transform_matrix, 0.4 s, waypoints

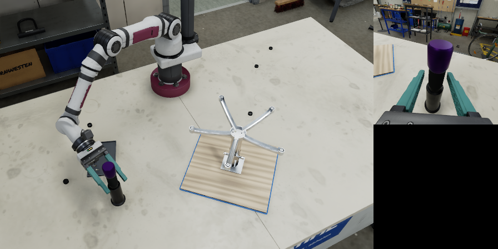R 450 -378 113, 88 30 -37, 32 -95 0, 52. Camera 1041 -421 1014, -59 28 -75, 43 90 0
matrix: 0.351 0.318 0.881 0.450 0.119 -0.948 0.295 -0.378 0.929 0.001 -0.371 0.113; gripper: 0.052

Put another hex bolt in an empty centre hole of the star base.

matrix: 0.358 0.257 0.898 0.394 0.099 -0.966 0.237 -0.393 0.929 0.004 -0.371 0.136
